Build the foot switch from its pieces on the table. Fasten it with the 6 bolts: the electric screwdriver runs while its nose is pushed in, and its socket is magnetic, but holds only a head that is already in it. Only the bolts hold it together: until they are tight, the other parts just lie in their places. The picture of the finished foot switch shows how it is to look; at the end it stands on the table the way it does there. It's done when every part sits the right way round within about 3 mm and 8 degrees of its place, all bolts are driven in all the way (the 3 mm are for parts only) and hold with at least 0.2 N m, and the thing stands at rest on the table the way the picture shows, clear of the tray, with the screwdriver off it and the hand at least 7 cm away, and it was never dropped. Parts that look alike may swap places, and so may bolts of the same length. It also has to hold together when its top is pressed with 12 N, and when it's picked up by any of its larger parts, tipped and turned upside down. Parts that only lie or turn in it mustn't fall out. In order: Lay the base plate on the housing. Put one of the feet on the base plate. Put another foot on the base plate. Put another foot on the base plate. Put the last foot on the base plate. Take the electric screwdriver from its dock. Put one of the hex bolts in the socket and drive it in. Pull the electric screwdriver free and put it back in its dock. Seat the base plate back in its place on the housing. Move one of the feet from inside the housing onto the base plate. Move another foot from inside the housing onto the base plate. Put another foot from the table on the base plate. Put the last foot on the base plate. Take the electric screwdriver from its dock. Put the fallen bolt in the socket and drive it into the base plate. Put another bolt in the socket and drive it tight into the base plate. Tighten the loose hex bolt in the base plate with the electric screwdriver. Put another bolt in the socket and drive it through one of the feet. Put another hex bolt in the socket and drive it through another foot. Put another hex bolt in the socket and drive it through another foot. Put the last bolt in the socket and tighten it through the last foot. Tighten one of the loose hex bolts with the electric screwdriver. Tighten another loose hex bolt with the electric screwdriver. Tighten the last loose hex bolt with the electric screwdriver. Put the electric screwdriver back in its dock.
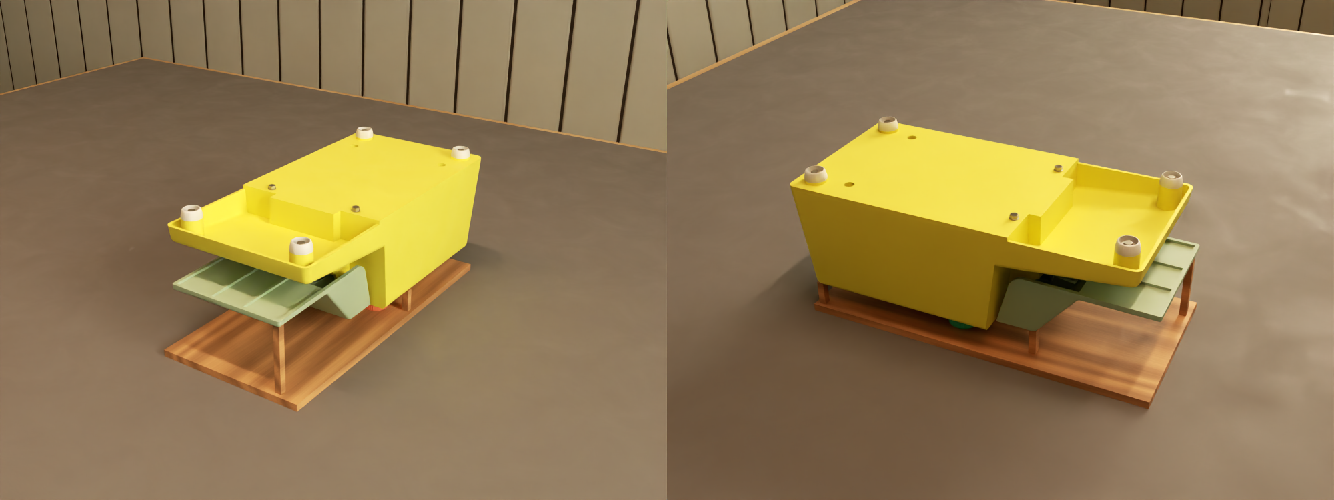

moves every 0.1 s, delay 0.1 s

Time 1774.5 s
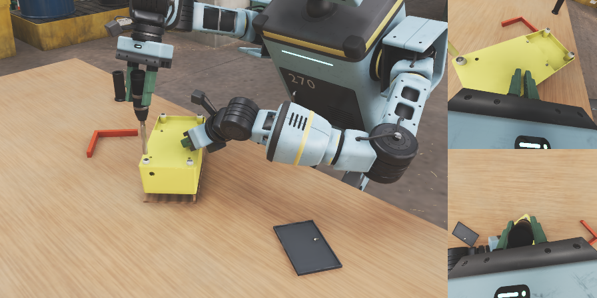C530 R456597465483594469412500548032e469572554 L478634487442558557571500571008e585615442

hold
hold
hold
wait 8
L501507500
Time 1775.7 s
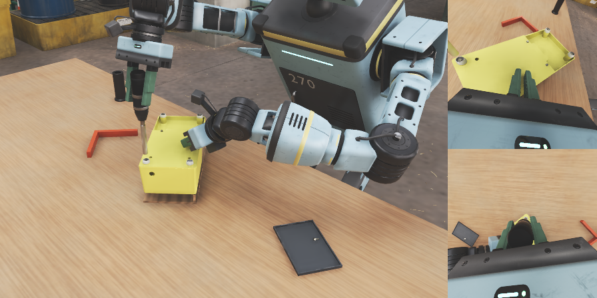C530 R456597465483594469412500548032e469572554 L478634487442558557571500571008e585615442

L501505500
L504500497500499496500
L509493494500497493500
L517486488500494490500
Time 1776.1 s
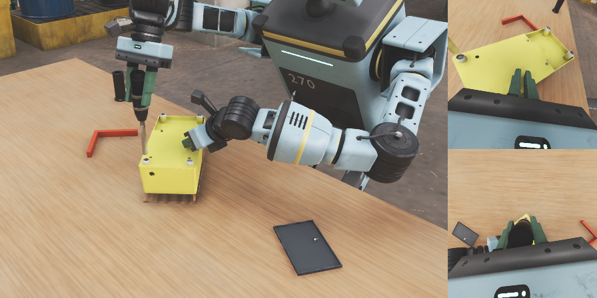C530 R455598465483594469412500548032e469572554 L480634486444560557570497572008e585615441

L526483482500491487500
L534486476501489483500
R500499500 L539490472501487480500
L542496470500485479500
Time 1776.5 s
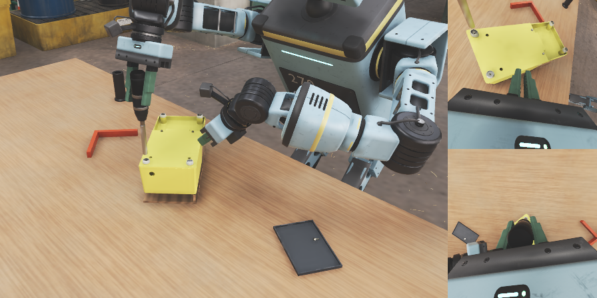C530 R456598465483594469412500548032e469572554 L492628478450571550557483581008e592606437

L543501469499483480500e529479490
L544505469499483481500
L545508469498483481500
L545511469498482482500
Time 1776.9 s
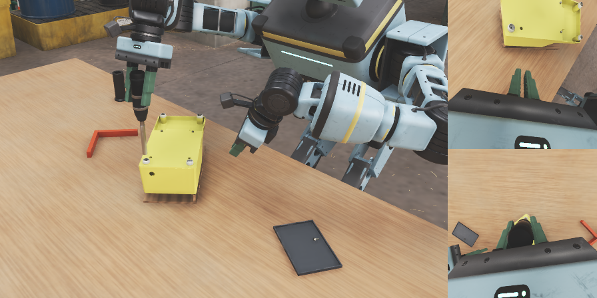C530 R455598465483594469412500548032e469572554 L510628464462585537528472592008e604598432

L544513468497481482500
L543516468496481483500e527491498
L542519469495480484500
L541521470494480485500
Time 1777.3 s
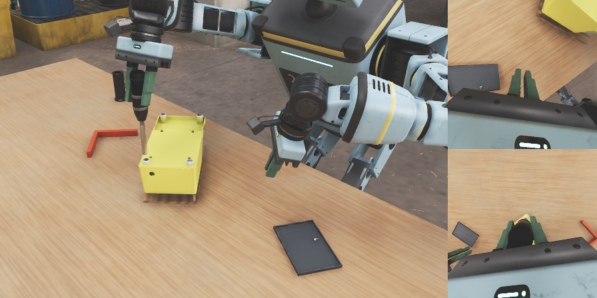C530 R455598465483594469412500548032e469572554 L529634450476594524493474596008e617594430

L540524471493480486500
L537528473493480487500
L533530476493481488500
L527529480493484490500
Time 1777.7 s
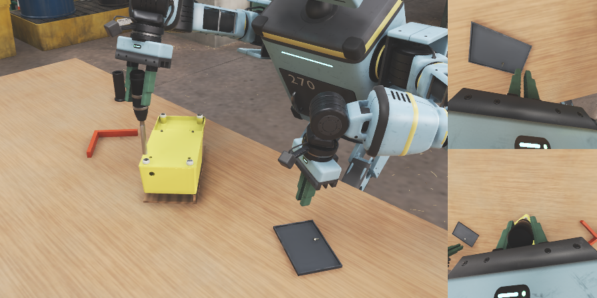C530 R455597465483594469412500548032e469572554 L546645438491599509460488591008e627594431

L521526486494487492500e507503501
L514519491496491495500
L507512496498496498500
L502507499
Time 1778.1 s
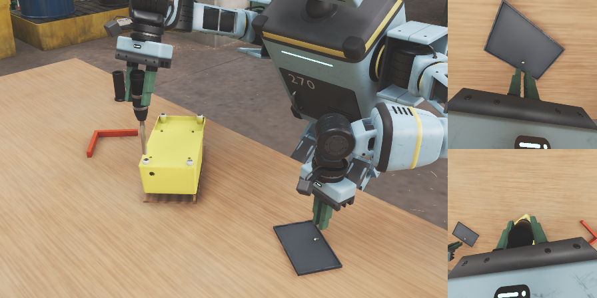C530 R455597465483594469412500548032e469572554 L554655432500600501444499583008e631596431

L500503500
L500501500500500500500
hold
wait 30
L500500500500502500500
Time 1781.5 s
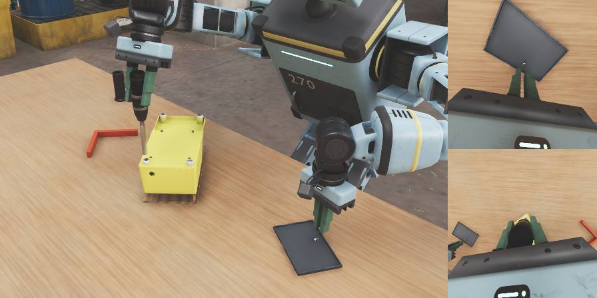C530 R455598465483594469412500548032e469572554 L554657432500600501444500583008e631597431

L499502499500505500500
L497504498500509500500
L496505498500514500503
L495506498500516499500
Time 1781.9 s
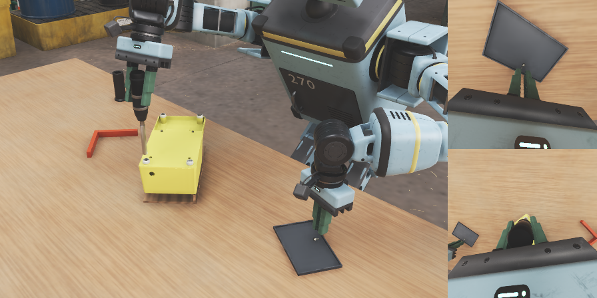C530 R455598465483594469412500548032e469572554 L553658432500600501453499588010e631597431

L495507498499517500500
L495508498499516500500
L496508498500515500500
L497507498500511500500
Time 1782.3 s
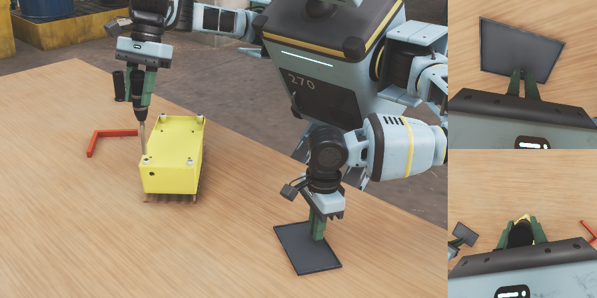C530 R455598465483594469412500548032e469572554 L551661431501600500476500597011e628599431

L499507499500506500500
L500505500
L500503500
L500502500
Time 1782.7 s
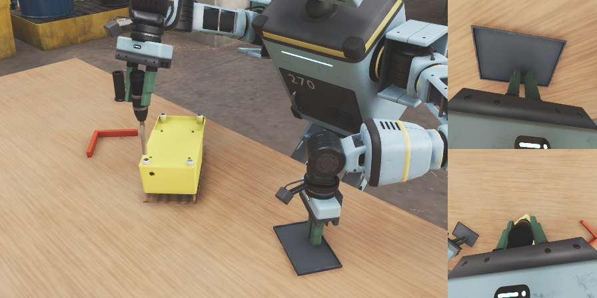C530 R455597465483594469412500548032e469572554 L551663430501600500484500599011e627600431

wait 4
L500502500500500500497
hold
hold
hold
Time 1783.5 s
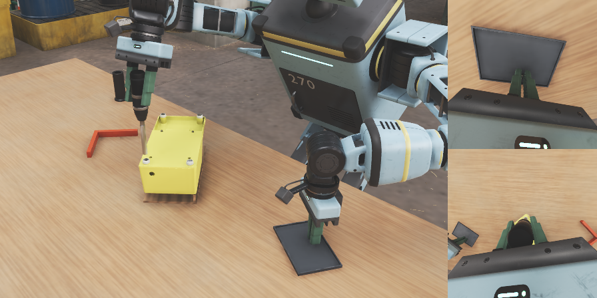C530 R455597465483594469412500548032e469572554 L550663430500600500485500599007e627600431

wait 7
L500500500
L499500498
L497500496
L496500496
L497501498
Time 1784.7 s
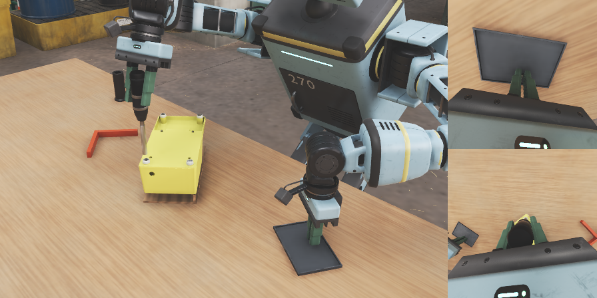C530 R455598465483594469412500548032e469572554 L550663430500600500484500599007e626600431

L498501499500500500505
hold
L500501500
hold
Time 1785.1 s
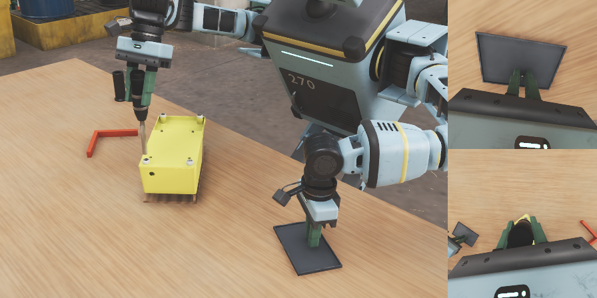C530 R455597465483594469412500548032e469572554 L549663429501600500484500599012e625600431

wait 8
L501499500
L501496500500500500497
L503489500e503492500
L505483501
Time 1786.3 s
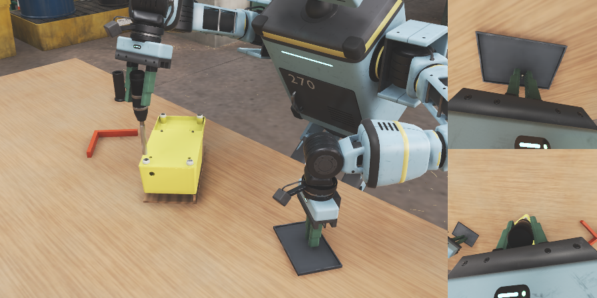C530 R455598465483594469412500548032e469572554 L549663429501600500484500599008e626600431

L507482501
L508486502
L507491501
L505497501
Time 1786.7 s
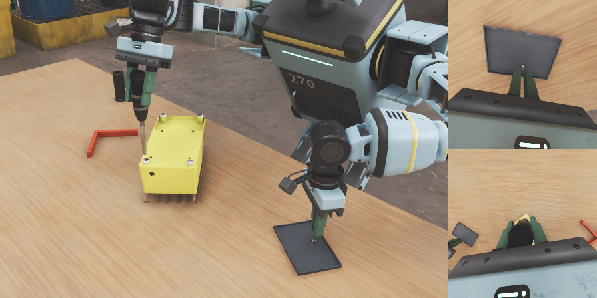C530 R455598465483594469412500548032e469572554 L552656429500600500484500599008e629596431

hold
L501501500
L500501500
hold
